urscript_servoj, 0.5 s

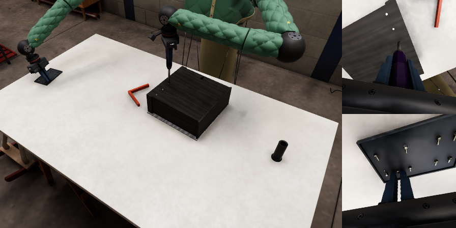R joints 77 52 -107 46 -56 71 66, 864 -680 779, -5 34 -94, -99 -14 0, 8. L joints 82 37 -83 121 85 -95 -139, 628 44 1051, 0 0 -100, -68 -74 0, 27. Torso joints 730. Base. Camera 1524 628 1758, -59 -38 -71, -54 84 0
servoj([1.3487, 0.9126, -1.8753, 0.8075, -0.9756, 1.2400, 1.1517]) # right
rq_move(238) # right
servoj([1.4307, 0.6429, -1.4437, 2.1095, 1.4858, -1.6623, -2.4313]) # left
rq_move(192) # left
set_torso([0.730])
set_base([0.000, 0.000, 0.0000])

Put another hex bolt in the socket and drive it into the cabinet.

servoj([1.3424, 0.9095, -1.8733, 0.8011, -0.9726, 1.2394, 1.1473]) # right
rq_move(255) # right
servoj([1.4288, 0.6401, -1.4453, 2.1070, 1.4839, -1.6616, -2.4312]) # left
rq_move(214) # left
set_base([0.000, 0.000, 0.0002])
